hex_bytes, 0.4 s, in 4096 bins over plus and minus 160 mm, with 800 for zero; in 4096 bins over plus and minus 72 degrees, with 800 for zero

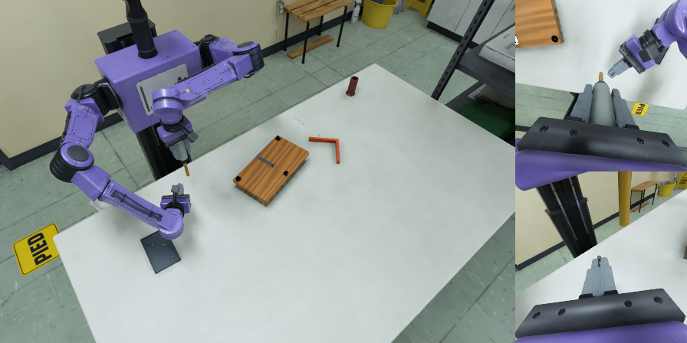R -285 996 680, -7 37 93, 100 0 7, 3. L -247 808 699, 1 100 0, -79 0 -61, 32. Base. Camera 1088, 0 79 61, 100 0 0

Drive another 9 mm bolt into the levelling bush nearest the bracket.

87E90F84F4209628E4F117FD80B800800800800FFF800800800
